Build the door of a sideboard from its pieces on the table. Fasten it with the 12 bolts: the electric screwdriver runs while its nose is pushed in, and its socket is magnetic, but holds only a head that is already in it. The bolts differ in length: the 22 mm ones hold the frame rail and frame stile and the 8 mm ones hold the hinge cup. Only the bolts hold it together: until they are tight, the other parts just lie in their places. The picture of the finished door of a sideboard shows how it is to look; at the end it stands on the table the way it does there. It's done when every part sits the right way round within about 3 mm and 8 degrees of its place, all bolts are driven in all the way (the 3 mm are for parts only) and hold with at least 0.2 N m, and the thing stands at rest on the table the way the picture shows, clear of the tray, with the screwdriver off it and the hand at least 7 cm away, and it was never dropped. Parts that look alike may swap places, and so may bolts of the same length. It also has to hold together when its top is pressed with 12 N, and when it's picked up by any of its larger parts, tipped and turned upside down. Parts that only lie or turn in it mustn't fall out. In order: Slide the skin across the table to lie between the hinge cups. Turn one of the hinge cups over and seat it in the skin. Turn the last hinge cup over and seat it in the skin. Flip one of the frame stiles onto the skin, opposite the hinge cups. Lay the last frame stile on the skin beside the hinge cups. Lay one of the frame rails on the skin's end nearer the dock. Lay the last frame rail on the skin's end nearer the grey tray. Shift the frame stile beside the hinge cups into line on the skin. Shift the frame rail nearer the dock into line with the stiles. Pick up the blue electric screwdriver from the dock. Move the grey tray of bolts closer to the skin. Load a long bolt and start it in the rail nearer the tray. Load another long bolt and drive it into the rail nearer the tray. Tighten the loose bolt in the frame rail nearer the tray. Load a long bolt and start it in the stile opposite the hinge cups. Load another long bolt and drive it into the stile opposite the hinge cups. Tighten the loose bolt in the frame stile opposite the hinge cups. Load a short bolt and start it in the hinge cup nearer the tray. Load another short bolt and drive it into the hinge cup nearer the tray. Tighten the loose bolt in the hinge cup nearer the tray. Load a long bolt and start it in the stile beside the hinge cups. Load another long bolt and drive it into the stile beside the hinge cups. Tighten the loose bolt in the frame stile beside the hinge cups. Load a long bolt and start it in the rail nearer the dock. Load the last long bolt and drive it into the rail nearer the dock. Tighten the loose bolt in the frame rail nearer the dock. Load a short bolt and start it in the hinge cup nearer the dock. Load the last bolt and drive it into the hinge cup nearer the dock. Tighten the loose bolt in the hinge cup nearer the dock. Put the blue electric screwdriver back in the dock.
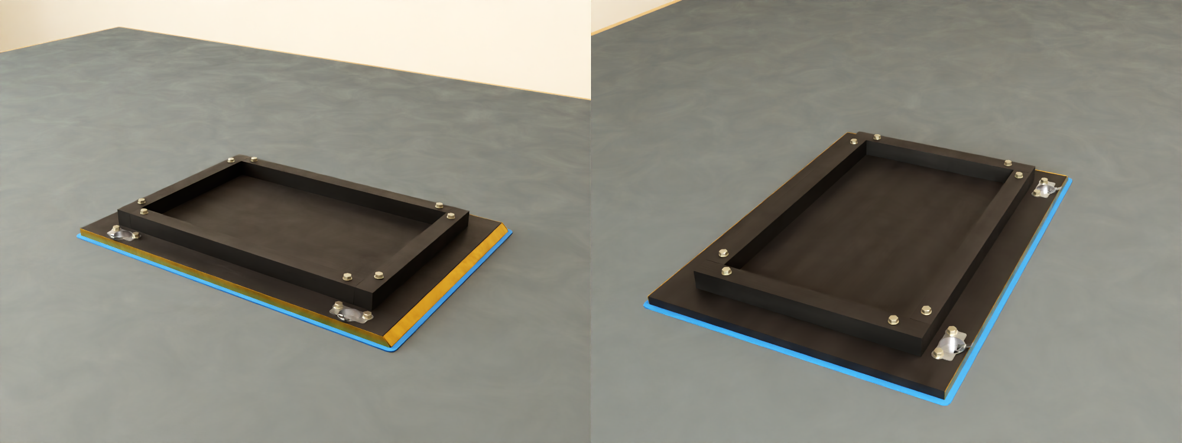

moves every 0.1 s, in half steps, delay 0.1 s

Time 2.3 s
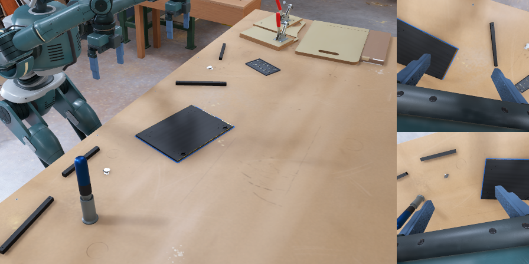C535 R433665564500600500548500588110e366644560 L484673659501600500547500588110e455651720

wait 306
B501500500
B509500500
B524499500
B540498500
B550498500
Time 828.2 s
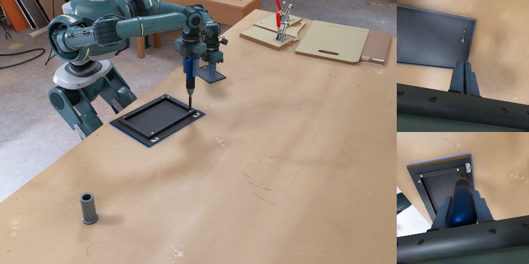C535 R496698630499600499579500438035e429645599 L520740699509599492550489414002e502698777

R494440559 L520480456473540471500
R494442575 L519480454473542469500
R493448585 L518482456473542469500
R491454591 L514482456473540469500e487498527
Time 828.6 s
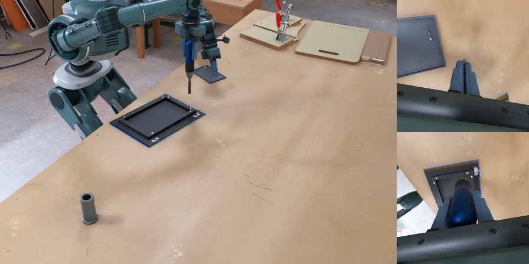C535 R495685644499600499579500438035e431638607 L524736690524592468517464408002e500698782

R491464589 L510482459473540469500
R494470579 L504484461473542469500
R494478561 L498484464471542469500
R494486543 L491484467471542469500
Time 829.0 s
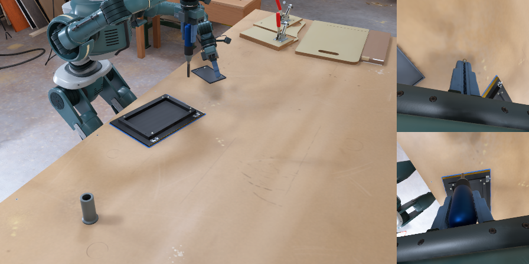C535 R493678662499600499579500438035e435634617 L526732681530576443479447418002e496698787

R496492524 L485484469473540469500
L483486472473540469500
L481486472473542469500
L479486474473542469500
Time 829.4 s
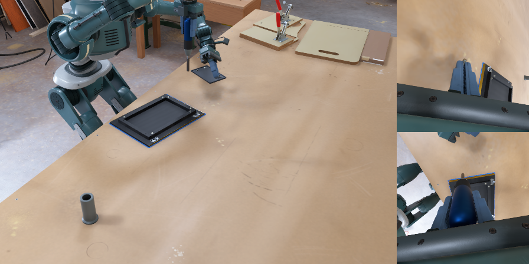C535 R493677666499600499579500438035e436633619 L522729674524555420444441442002e493699792

L477488476475538470500e501484508
L478490484477532476500
L481492488482528478500e496508500
L477494488482526478500e486544497
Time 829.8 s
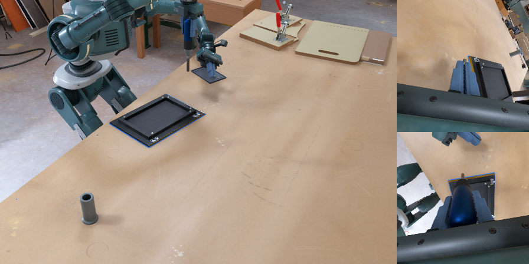C535 R493677666499600499579500438035e436633619 L518726670510537408421447470002e492698793

L467496487479530476500e473572495
L463496492479534474500
L457496492477536472500
L451496493473540469500
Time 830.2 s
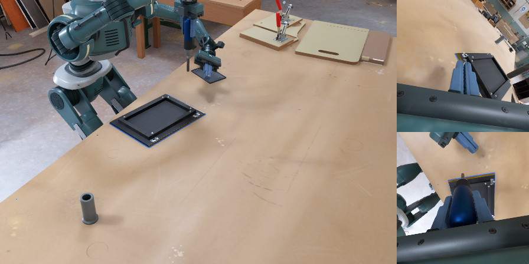C535 R493677666499600499579500438035e436633619 L511726668494523403409460496002e486713791

L447498495470542467500
L447498497472542467500
L451500497475538470500
L457500496479532476500
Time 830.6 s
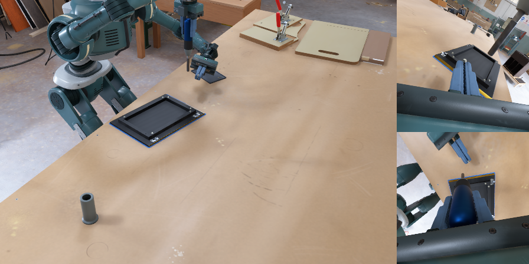C535 R493677666499600499579500438035e436633619 L500725668468507406406485531002e482725784

L468500497484524482500
L478498500489516487500
L490500501495508492500
hold
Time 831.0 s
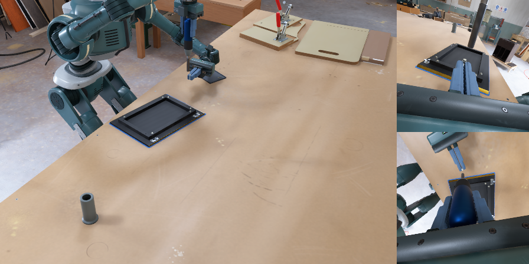C535 R493677666499600499579500438035e436633619 L493725667454502411411500546002e481728781

L498500500500502500500
hold
hold
hold
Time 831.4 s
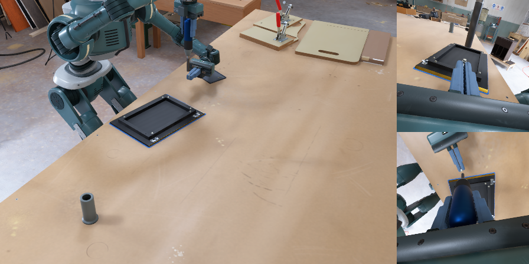C535 R493677666499600499579500438035e436633619 L493726667453502412412500547002e481728780

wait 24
L500500500500500500508
hold
hold
hold
hold
hold
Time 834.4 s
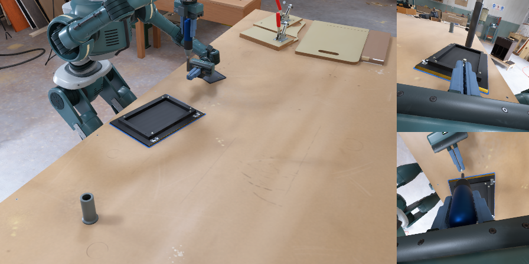C535 R493677666499600499579500438035e436633619 L493726667453502412412500547002e481728780

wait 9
R500498502
R502500504
R503504506
R505508506
R505512508
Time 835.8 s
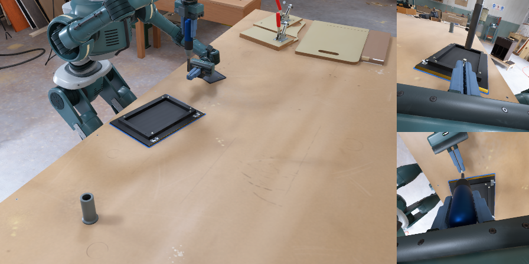C535 R493678667499600499579500438035e436634620 L493726667453502412412500547002e481728780

R505514508
R503512506
R500508502
R500506500
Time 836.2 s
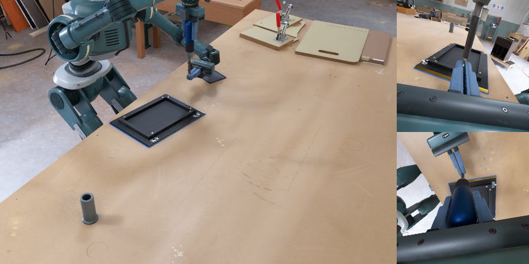C535 R494681668499600499579500438035e437635620 L493726667453502412412500547002e481728780

R500502500
R500500500
L500498500
hold
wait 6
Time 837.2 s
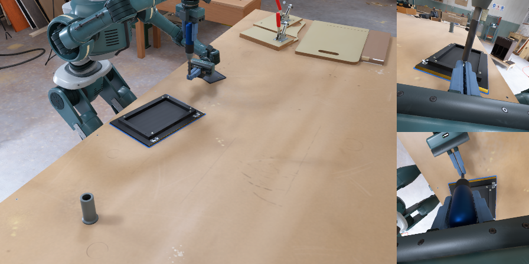C535 R494682668499600499579500438035e438635620 L493726667453502412412500547002e482728780

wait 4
Re498494502
R500502500
R500504502
R500508502
R500510502
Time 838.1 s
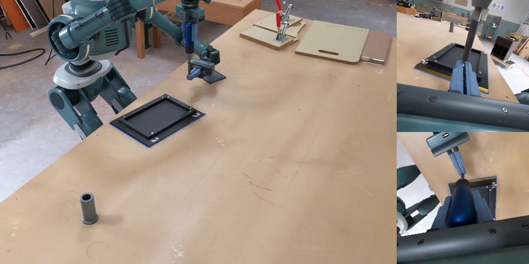C535 R494682668499600499579500438035e437635621 L493726667453503412412500547002e481728780

R498512500
R498512500
R500508500
hold
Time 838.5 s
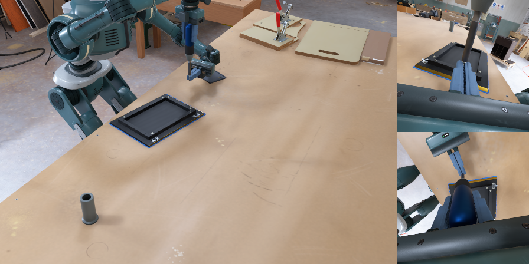C535 R494684668500600499579500438035e437635620 L493726667453503412412500547001e482728780

R500502500
R500498500
R500496500
R498496500
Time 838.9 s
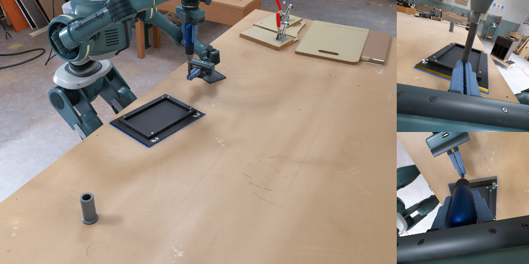C535 R494683668499600499579500438035e437635620 L493726667453503412412500547001e482728780

hold
hold
R500500500 L500500500500500500490
L500500500
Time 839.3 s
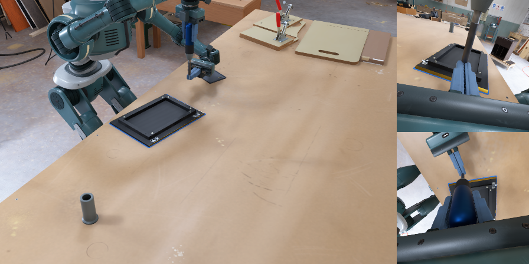C535 R494683668499600499579500438035e437635620 L493726667453502412412500547001e482728780

L500500500498500500500
hold
hold
hold
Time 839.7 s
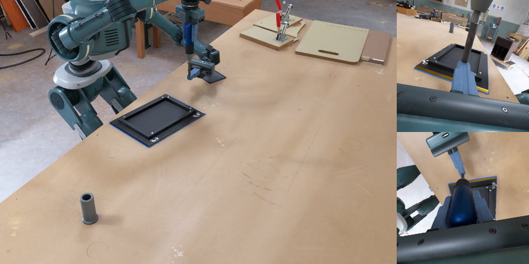C535 R494683668500600499579500438035e437635620 L493726667453502412412501547000e481728780

hold
hold
hold
hold
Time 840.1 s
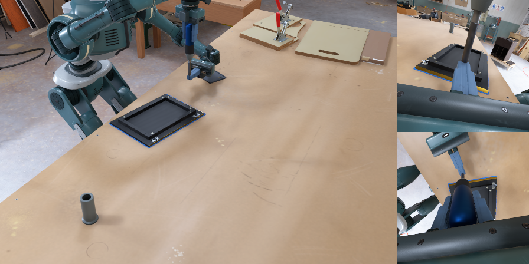C535 R494683668500600499579500438035e437635620 L493726667453502412412500547000e481728780

hold
hold
hold
hold
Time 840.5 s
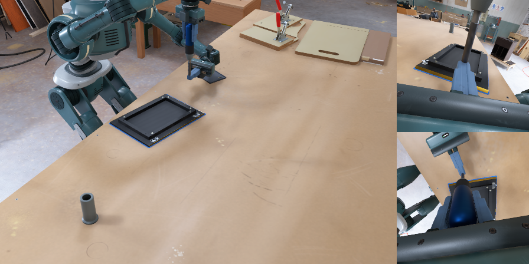C535 R494683668500600499579500438035e437635620 L493726667453502412412500547000e481728780

hold
hold
hold
hold
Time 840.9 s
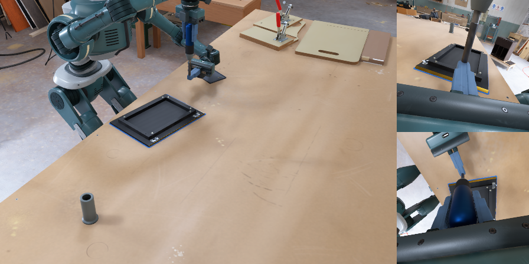C535 R494683668500600499579500438035e437635620 L493726667453502412412500547000e481728780

hold
hold
hold
hold
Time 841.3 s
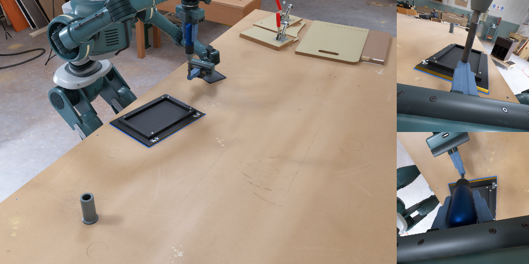C535 R494683668499600499579500438035e437635620 L493726667453502412412500547000e481728780

L500500500500500500514
L500500500500500500509
hold
hold
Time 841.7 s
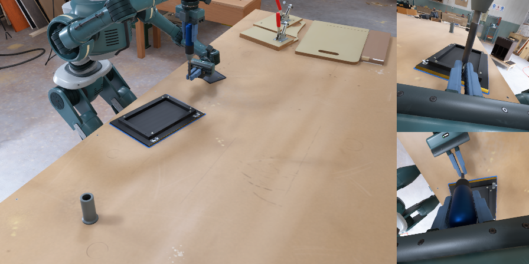C535 R494683668499600499579500438035e437635620 L493726667453502412412500547008e481728780

hold
L500498504
L505498510502500500500
R500496500 L512500519504500498500
R498494498 L517500528506502495500
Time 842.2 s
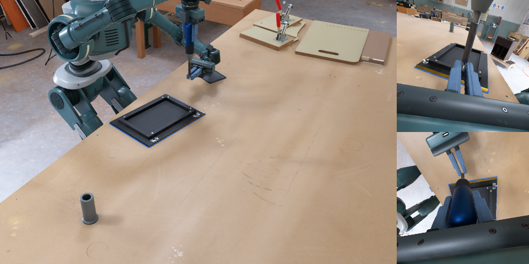C535 R494683668500600500579500438035e437635620 L495726669453504412412500547008e482727782

R496490496 L524502540513504489500
R489488493 L531504545522506480500
R476486478 L535508545531510473500
R462488464 L537508544541512468503
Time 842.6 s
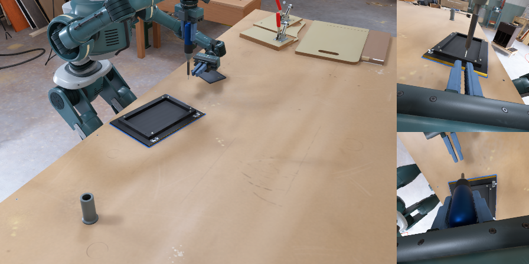C535 R491681666499600499579500438035e435634617 L501727678451523416414505552008e486719786

R447492449 L539510546544512463500
R433496438 L541512550546514461500
R429500431e434496426 L543516550546514461500
R426502429 L543518550546514459500
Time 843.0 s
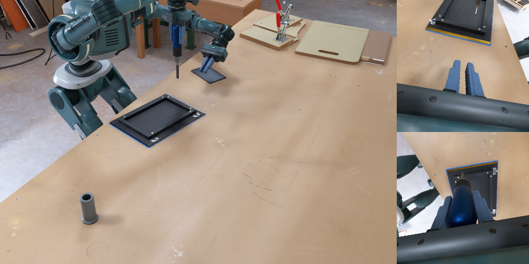C535 R478681653500600499579500438035e424633603 L510729689456562435422509562011e494707786

R425504431 L545520552546514459500
R425504431 L547520551546512461500
R427506431e420516442 L547522551546512461500
R427508431 L545524552544514461500
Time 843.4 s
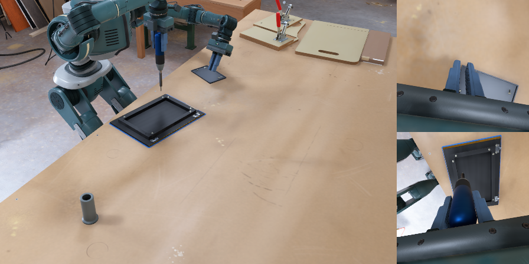C535 R462682638500600499579500438035e407636589 L520734700474590466431507572011e498700783

R425510431 L544526552542514463500
R424512429 L541526546539512466500
R426514429e408538461 L532526535531508473500
R428514429 L523526526522506482500
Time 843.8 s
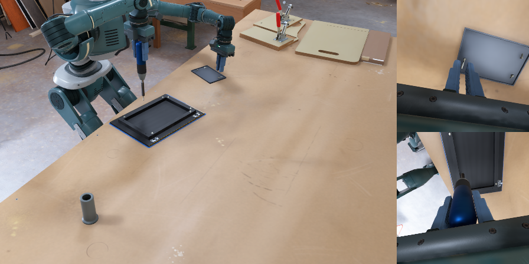C535 R446686623500600499579500438035e388644578 L529739710496600494439502579011e500697780

R433518433 L514520515513504489500
R440520440 L505514508506502495500
R451520455 L500508502
R467518469 L500504502
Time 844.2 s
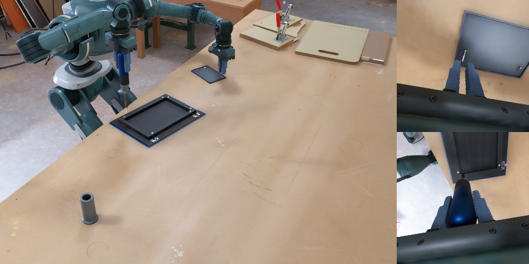C535 R433690611500600499579500438035e371654574 L531742712501600500440500580011e501698780

R482516484
R493512493
R498504498
hold
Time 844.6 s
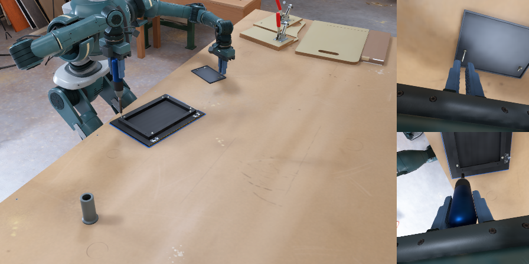C535 R431693608499600499579500438035e368657573 L531743712500600500440500580011e500698780

hold
hold
hold
hold
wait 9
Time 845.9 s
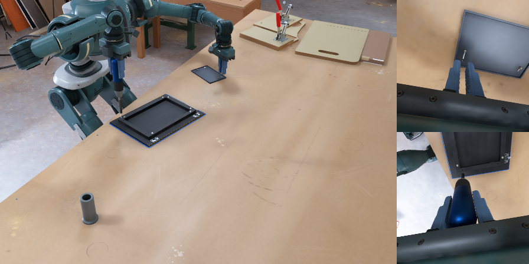C535 R431693609499600499579500438035e368657573 L531743712500600500440500580011e501698780

hold
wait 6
R502498502 L496502496
R504500504 L489504493
R507504505 L485508487
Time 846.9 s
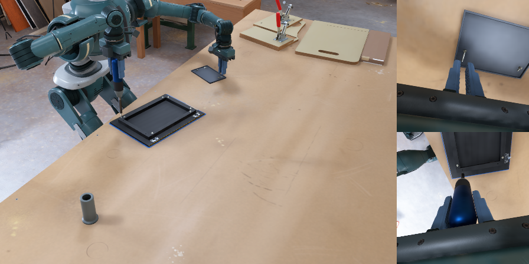C535 R431693609499600499579500438035e368657573 L530743712500600500440500580011e501698780

R507508507 L480512486
R505508506 L485514487
R500508502 L491514493
R500510500e496498500 L496510498
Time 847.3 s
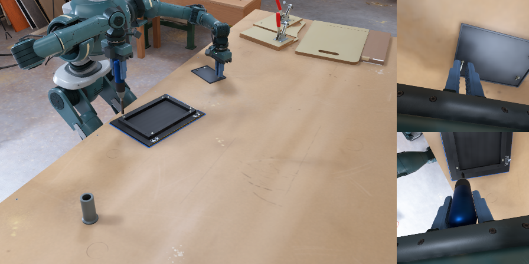C535 R432695610499600499579500438035e369657573 L527745709500600500440500580011e501700779

R500510500 L498506502
R500506502 L498502504
R500504502 L496502504
R500502500 L496502504
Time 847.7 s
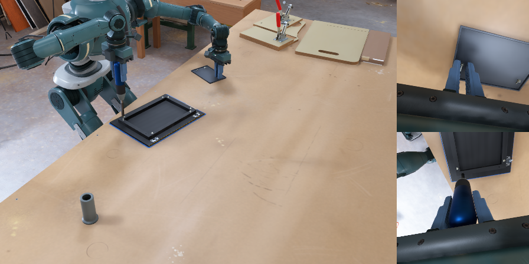C535 R432697610499600499579500438035e369657573 L526747709500600500440500580011e500700779

L500504502
hold
L504502502
L508500503
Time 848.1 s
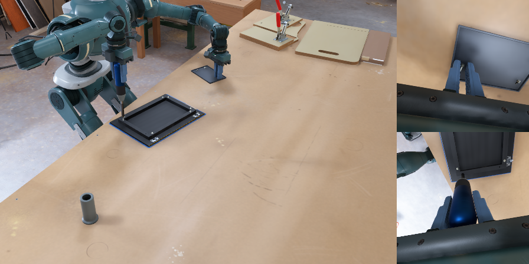C535 R432698610499600499579500438035e369657573 L526747710500600500440500580011e500700779

L511500505
L509502505
L507504505
hold
